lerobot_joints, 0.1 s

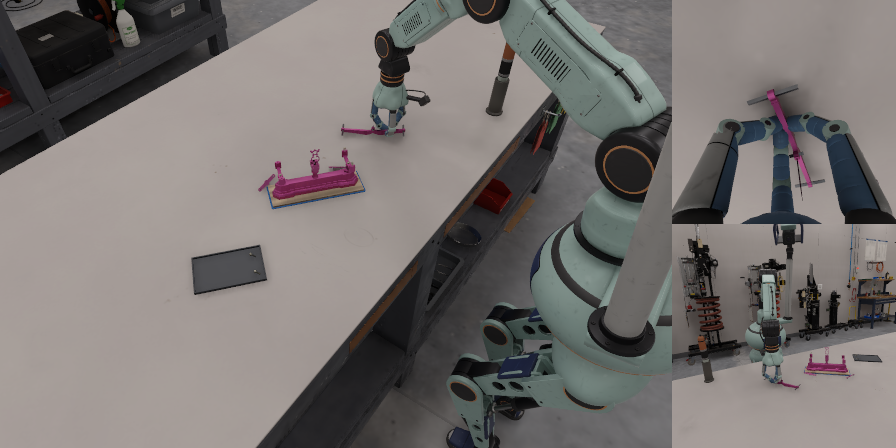R joints 18 53 73 4 45 -95, 557 -195 15, 0 0 -100, 28 96 0, 1, tips 0 -8 142, 8 6 142, -7 -1 141. Torso joints 253. Base. Camera -13 787 836, 42 -55 -73, -80 -60 -1
{"j1.pos": 18.3, "j2.pos": 52.9, "j3.pos": 73.4, "j4.pos": 3.8, "j5.pos": 45.1, "j6.pos": -94.6, "grip.pos": 1, "thumb_x.pos": 0.0, "thumb_y.pos": -8.4, "thumb_z.pos": 142.2, "index_x.pos": 8.3, "index_y.pos": 6.1, "index_z.pos": 142.5, "middle_x.pos": -6.6, "middle_y.pos": -0.8, "middle_z.pos": 140.7, "t1.pos": 253.0, "forward.pos": 0.0, "left.pos": 0.0, "turn_left.pos": 0.0}

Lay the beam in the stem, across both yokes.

{"j1.pos": 18.4, "j2.pos": 52.1, "j3.pos": 73.4, "j4.pos": 3.8, "j5.pos": 45.8, "j6.pos": -94.7, "grip.pos": 15, "thumb_x.pos": 0.0, "thumb_y.pos": 11.1, "thumb_z.pos": 129.0, "index_x.pos": -20.2, "index_y.pos": -12.3, "index_z.pos": 116.4, "middle_x.pos": 18.7, "middle_y.pos": -11.1, "middle_z.pos": 119.6, "t1.pos": 253.0, "forward.pos": 0.0, "left.pos": 0.0, "turn_left.pos": 0.0}
